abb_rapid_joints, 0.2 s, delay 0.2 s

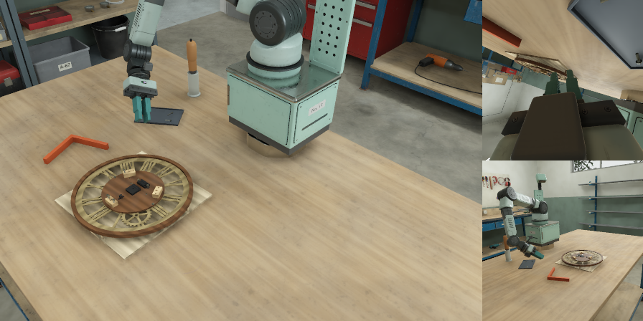R joints 83 67 20 101 30 51 -5, 279 -311 63, 46 65 -61, -88 20 -44, 18. Camera 889 698 791, -57 -54 -62, -70 71 2
MoveAbsJ [82.7,66.9,19.9,101.2,30.0,50.9,-5.3], vmax, fine, tool0;
g_MoveTo 17.8;

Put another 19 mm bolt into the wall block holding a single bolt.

MoveAbsJ [85.4,67.4,18.2,100.8,35.3,51.9,1.2], vmax, fine, tool0;
